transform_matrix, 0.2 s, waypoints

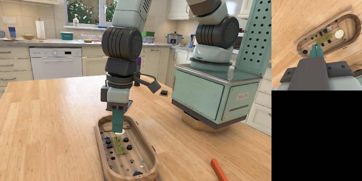R 444 52 114, 2 -1 -100, -49 -87 0, 5. Camera 606 414 370, -47 -81 -35, -87 48 7
matrix: 0.870 -0.493 0.021 0.444 -0.493 -0.870 -0.011 0.052 0.023 -0.001 -1.000 0.114; gripper: 0.005

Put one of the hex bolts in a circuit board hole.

matrix: 0.870 -0.493 0.002 0.441 -0.493 -0.870 -0.004 0.054 0.004 0.002 -1.000 0.108
